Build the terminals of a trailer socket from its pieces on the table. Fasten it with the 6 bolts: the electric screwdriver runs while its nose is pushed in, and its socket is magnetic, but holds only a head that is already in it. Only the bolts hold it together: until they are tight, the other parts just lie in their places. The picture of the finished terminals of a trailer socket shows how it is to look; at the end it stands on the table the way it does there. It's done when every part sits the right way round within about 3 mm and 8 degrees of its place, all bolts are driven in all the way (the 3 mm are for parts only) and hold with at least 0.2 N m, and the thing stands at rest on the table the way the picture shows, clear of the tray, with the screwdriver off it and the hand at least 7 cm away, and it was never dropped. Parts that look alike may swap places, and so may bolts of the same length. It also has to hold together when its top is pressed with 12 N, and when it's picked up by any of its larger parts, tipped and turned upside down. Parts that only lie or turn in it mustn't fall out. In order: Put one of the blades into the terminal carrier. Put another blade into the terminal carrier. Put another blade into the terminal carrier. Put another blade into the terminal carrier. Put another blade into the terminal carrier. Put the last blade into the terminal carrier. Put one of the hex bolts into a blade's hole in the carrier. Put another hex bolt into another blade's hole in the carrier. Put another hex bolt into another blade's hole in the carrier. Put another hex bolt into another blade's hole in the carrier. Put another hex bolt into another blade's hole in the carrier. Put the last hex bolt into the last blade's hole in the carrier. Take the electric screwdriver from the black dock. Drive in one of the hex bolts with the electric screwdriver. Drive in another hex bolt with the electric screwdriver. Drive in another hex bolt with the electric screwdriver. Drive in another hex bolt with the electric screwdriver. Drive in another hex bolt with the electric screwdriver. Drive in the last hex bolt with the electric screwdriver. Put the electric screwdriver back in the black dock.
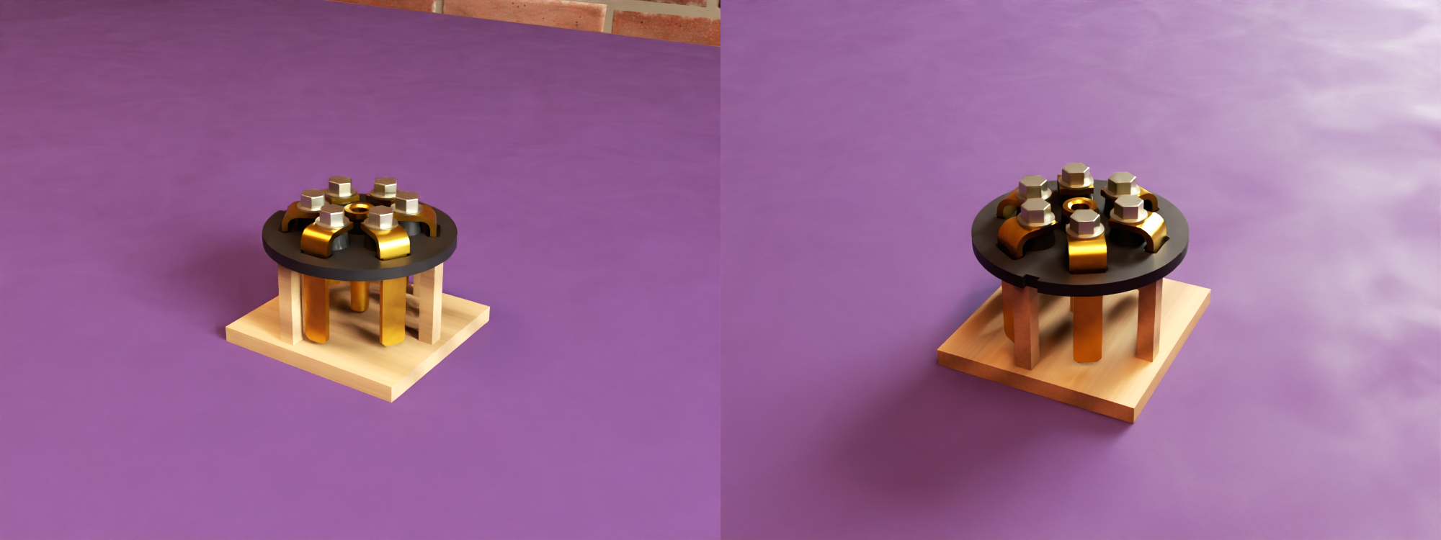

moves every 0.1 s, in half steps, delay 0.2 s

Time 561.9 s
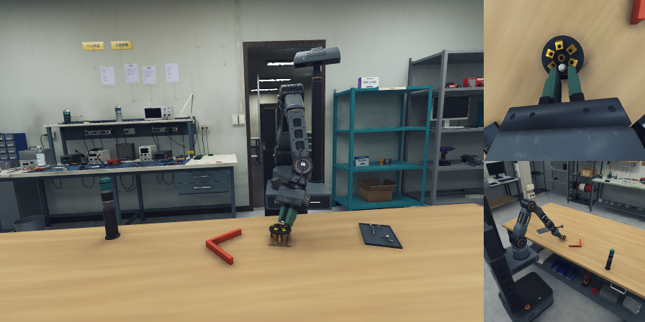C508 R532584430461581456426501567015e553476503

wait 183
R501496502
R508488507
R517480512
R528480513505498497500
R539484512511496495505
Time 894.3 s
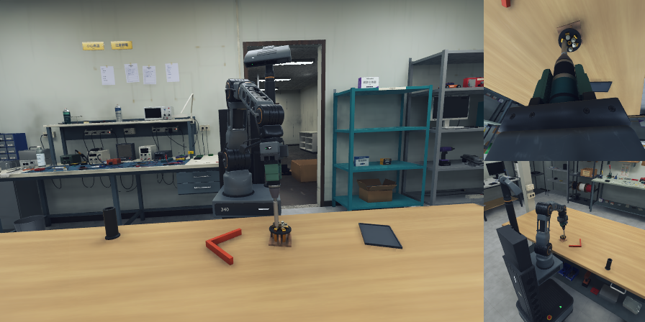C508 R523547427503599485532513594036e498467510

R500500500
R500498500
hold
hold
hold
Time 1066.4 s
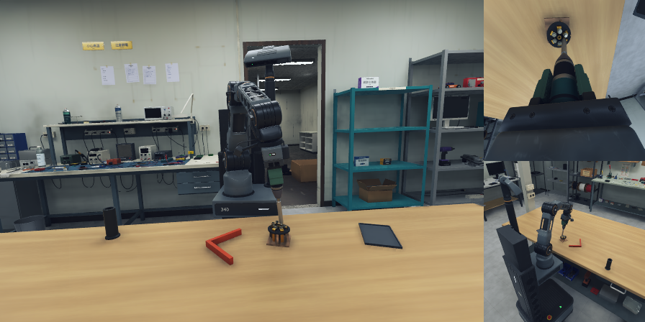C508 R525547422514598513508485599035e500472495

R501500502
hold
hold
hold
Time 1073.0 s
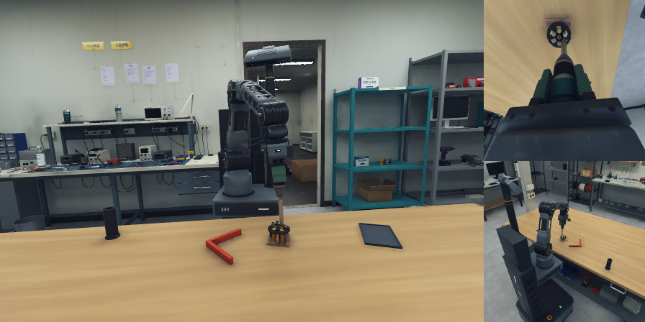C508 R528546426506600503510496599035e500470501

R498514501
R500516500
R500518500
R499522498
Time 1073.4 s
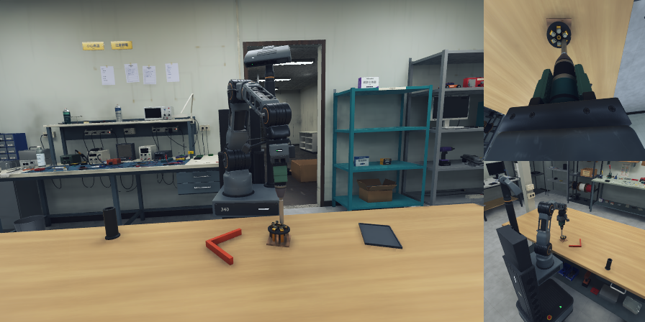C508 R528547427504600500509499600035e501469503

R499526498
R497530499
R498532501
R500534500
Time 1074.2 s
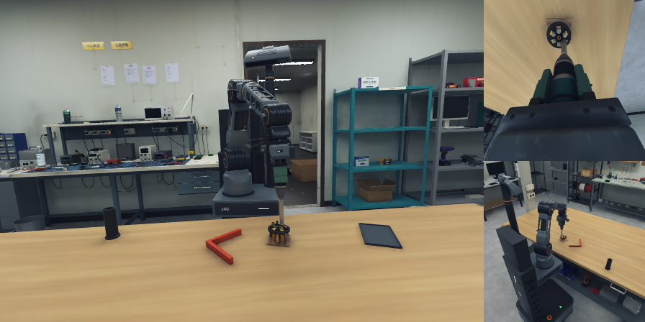C508 R528548428504600500509500600035e501469503

R500542500
hold
hold
R499542498
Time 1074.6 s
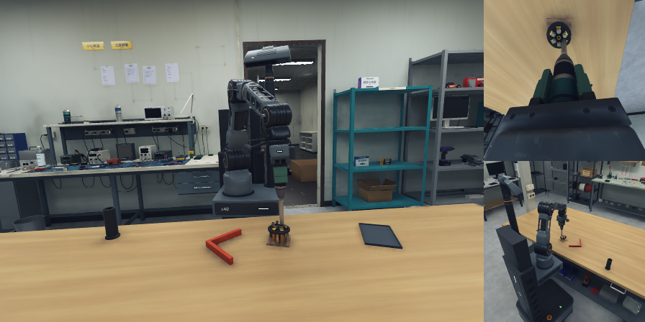C508 R529548428504600500509500600035e501469503

R497544499
hold
hold
hold
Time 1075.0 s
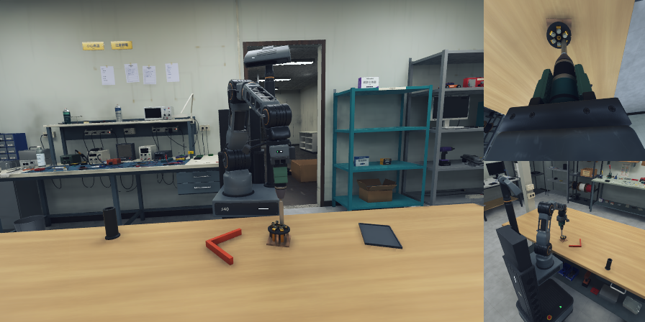C508 R528548428504600500509500600035e501469503

hold
hold
hold
hold
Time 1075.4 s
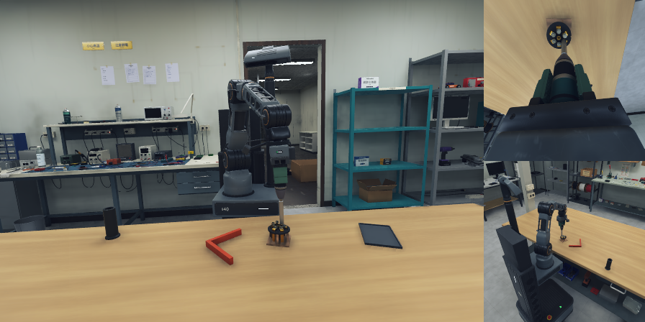C508 R528548428504600500509500600035e501469503

hold
hold
hold
hold
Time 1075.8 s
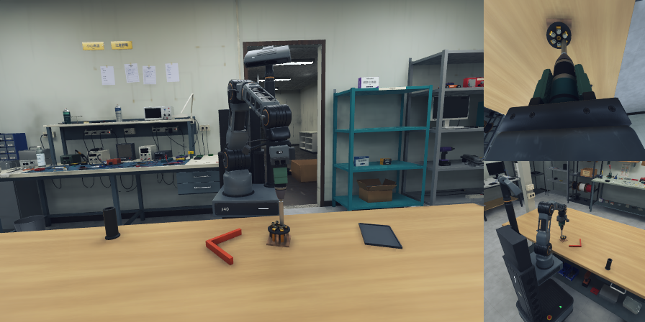C508 R528549428504600500509500600035e501469503

hold
hold
hold
hold
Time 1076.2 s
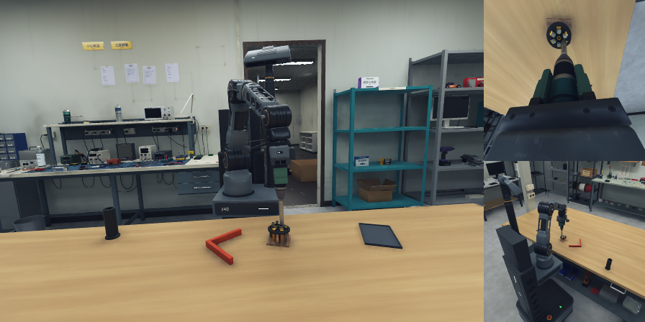C508 R529549428504600500509500600035e501469502

hold
hold
hold
hold
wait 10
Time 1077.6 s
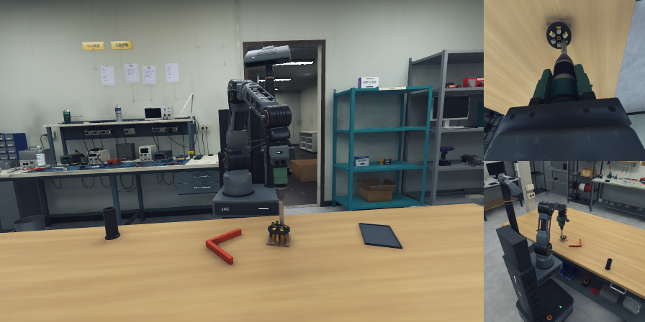C508 R528549428504600500509500600035e501469502

hold
hold
hold
hold
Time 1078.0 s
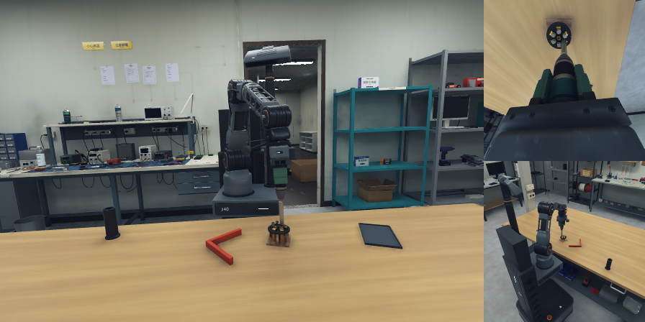C508 R528549428504600500509500600035e501469502

hold
hold
hold
hold
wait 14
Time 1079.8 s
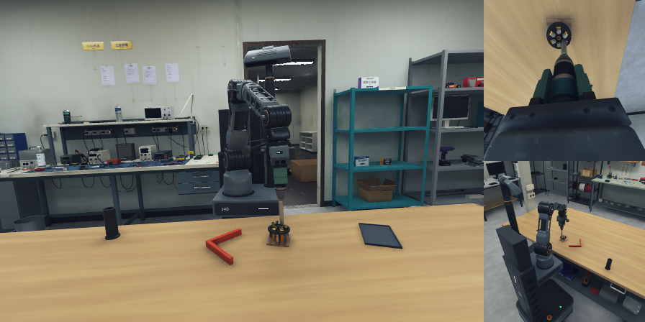C508 R528549428504600500509500600035e501469502

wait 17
R496540497504500500500
R493542495505500497500
R489542492508500494500
R483544488511500490500
R480546485514500487500
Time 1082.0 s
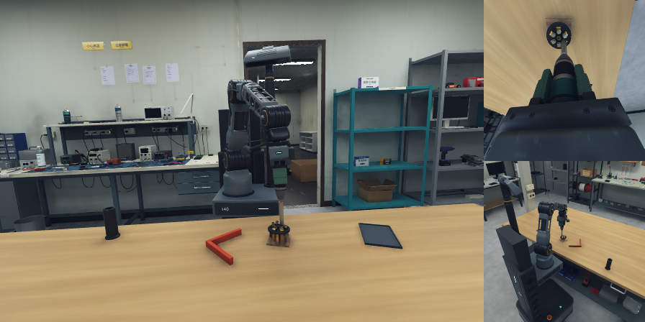C508 R528549427506600501509498600035e501469502

R476548483516500483500
R473550480519500480500
R474554477519500480500
R474554477519500480500
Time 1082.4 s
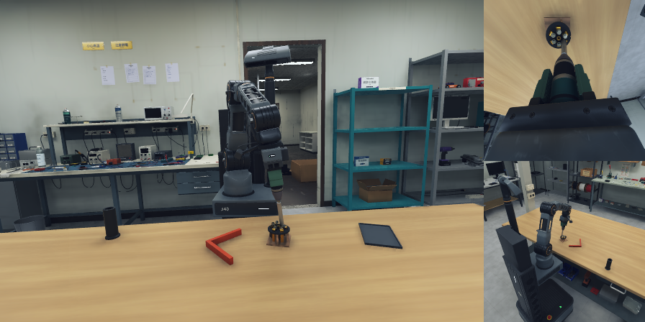C508 R524549424516598509508490599035e499471497

R476556478518500482500
R480552481515502486500
R487544486510502493500
R491530491504500498500
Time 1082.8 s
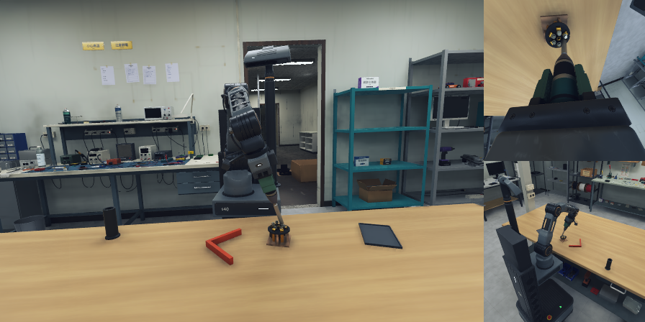C508 R518551419534591523504474597035e496476487

R496520495501500502500
R500508500
R503498501
R503488501495500509500
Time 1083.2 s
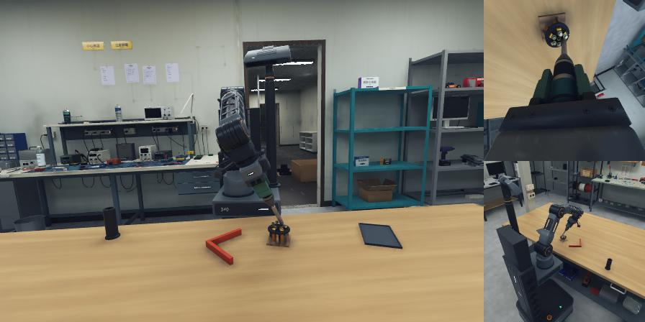C508 R515552417542586529502467594035e493479482

R504484503495500507500
R504480505495500507500
R507476505494500510500
R511478508489500514500
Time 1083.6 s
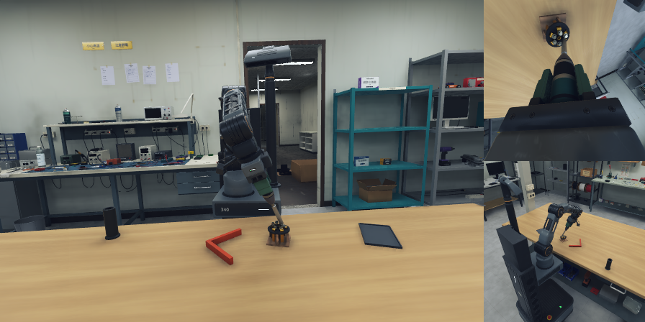C508 R516550417537589527504470595035e494477484

R515480513484498519500
R517480516482498522500
R520484519483500524500
R522488518481500525500
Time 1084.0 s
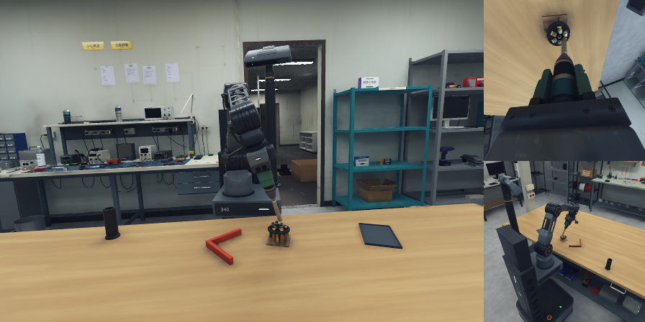C508 R518546419528594519506478597035e496474491

R519492517482500522500
R516494515486500518500
R511496510490500511500
R505498506495500507500
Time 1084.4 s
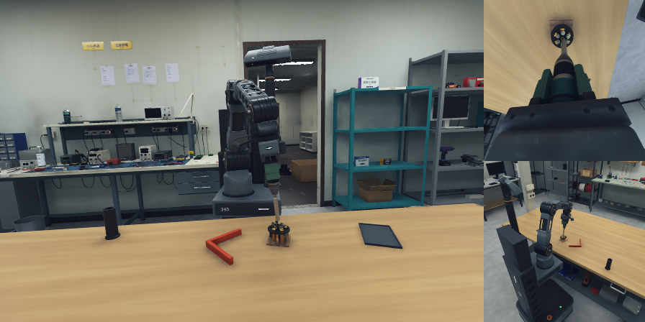C508 R523543423510599506509493599035e499470500

R502500504497500504500
R501500502
hold
hold
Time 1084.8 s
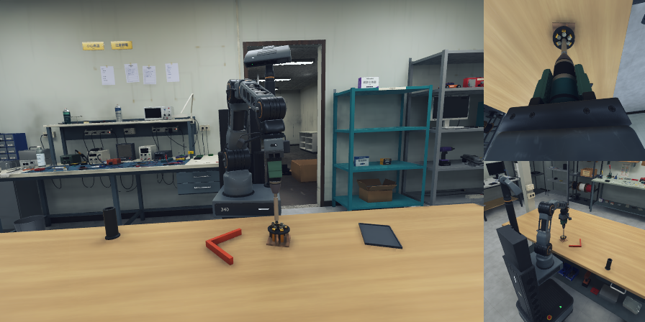C508 R524543425504600500509499600035e499469503

hold
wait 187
R501498502501502502500
R499498503498506501500
R500498504498508501500
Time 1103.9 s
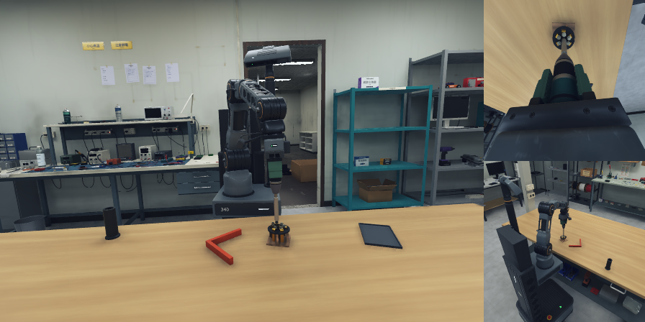C508 R524543425504600500509499600035e499469503

R499496507497512499500
R501496511496518500500
R502496513496522500500
R502496514496524500500
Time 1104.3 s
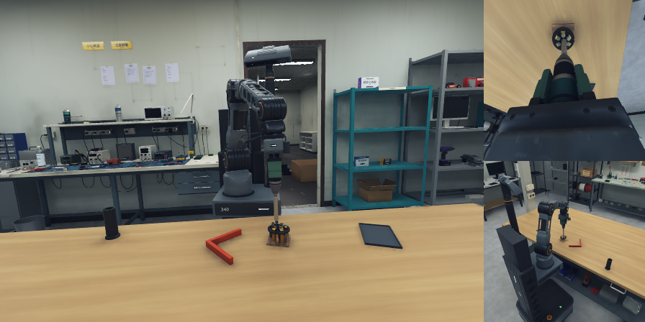C508 R524543426503600499515500599035e499468504

R502496514493526499500
R501496515493526499500
R502498514496526500500
R502500514496526500500
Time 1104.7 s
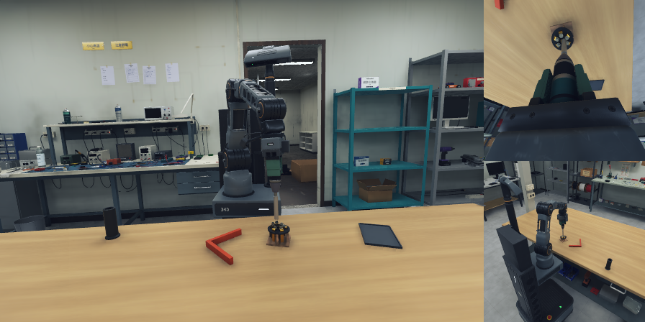C508 R525543429503600494533504594035e498467509

R502500513496522500500
R503498510496518500500
R503500507496516500500
R503500505497512499500
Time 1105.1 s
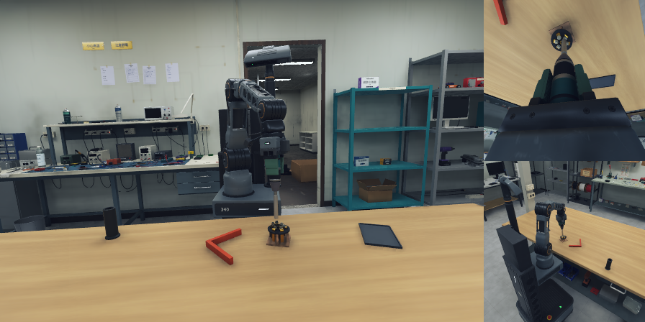C508 R525543432502600490550508586035e497466513

R499502503497506499500
R498504501500504500500
R500504500
R500504500
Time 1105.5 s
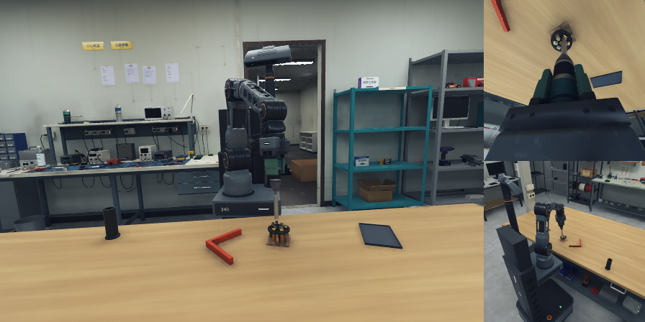C508 R525544433501599488557510581035e497466514

hold
hold
hold
hold
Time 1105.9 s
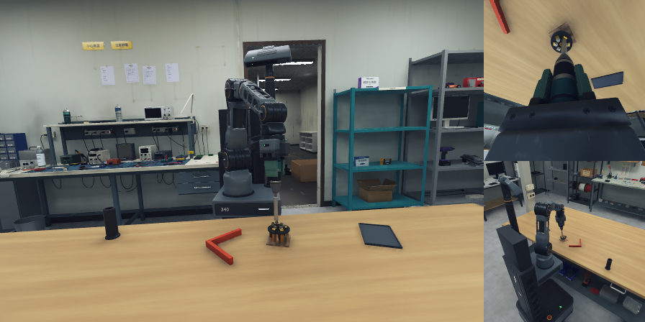C508 R525545433501599488558509581035e497466514

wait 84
R502500499
hold
R500500500
R500500500
R500500500
R500500500
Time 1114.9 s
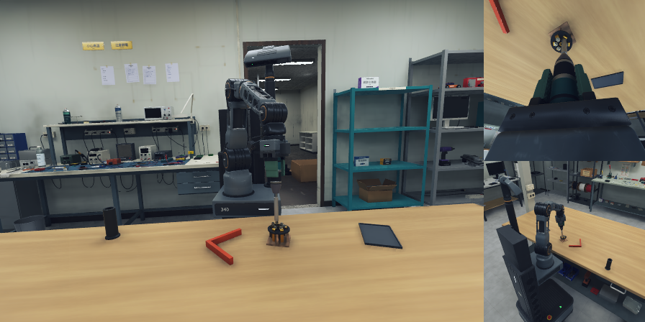C508 R525545433501599488558509581035e497466513

R500502500
hold
R500500500
R498500501
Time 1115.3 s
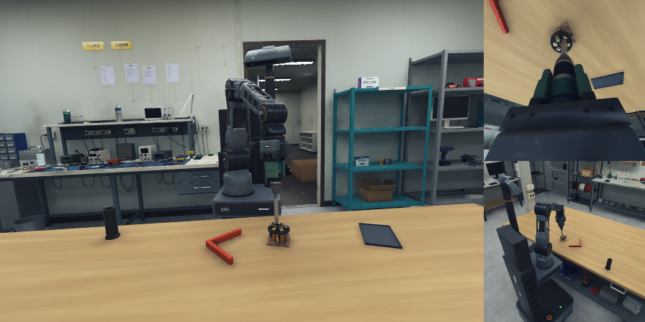C508 R526546433501599488558509581035e498466513

hold
R500500500
hold
hold
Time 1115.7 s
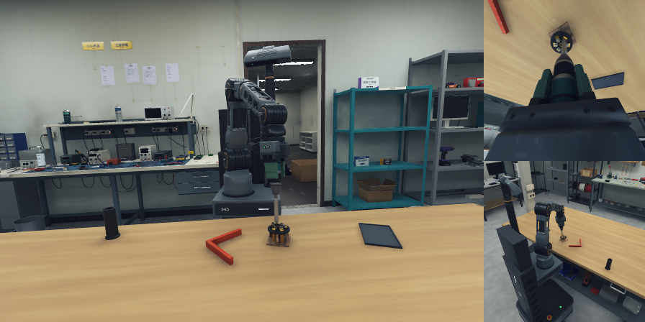C508 R525546433501599488558509581035e498466513

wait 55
R498498496504500500500
R495498489510500497500
R494500483512500497500
R496500482513500496500
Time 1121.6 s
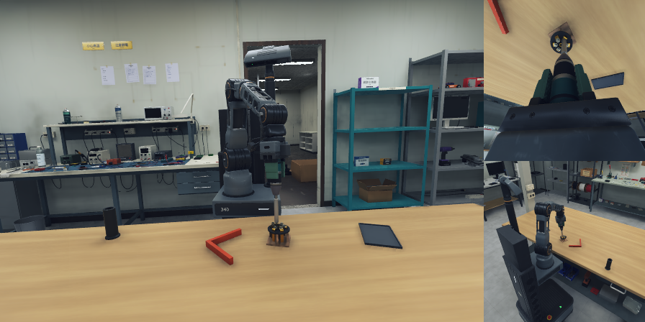C508 R525546432501599489558508581035e498466512

R498504486511500499500
R498510492506500499500
R498514496
R499516498
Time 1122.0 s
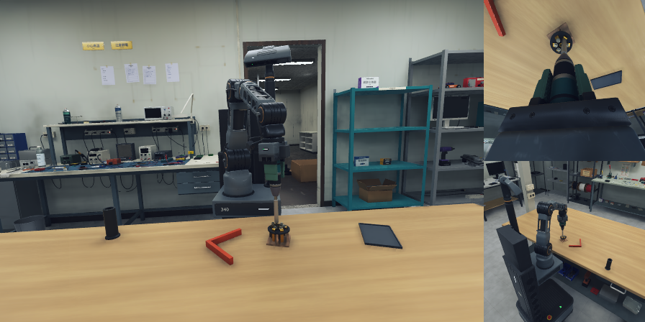C508 R525546429503600498558500581035e499468506

R500518500
R500520500
R500524500
R500528500
